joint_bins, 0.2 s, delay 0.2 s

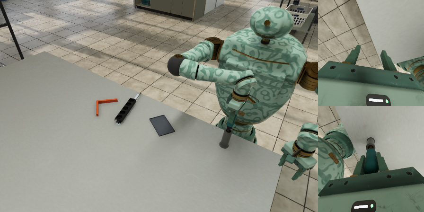R joints 105 13 -90 120 129 -108 56, 343 1 190, 0 0 -100, 100 -8 0, 32. L joints 79 63 -76 121 115 -110 -124, 427 283 112, 0 0 -100, -59 -81 0, 60. Torso joints 261. Base. Camera 1167 107 866, -66 -41 -63, -55 84 3

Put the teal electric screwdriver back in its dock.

124 128 126 128 123 129 127 51 128 128 128 128 128 128 128 139 128 128 128 128
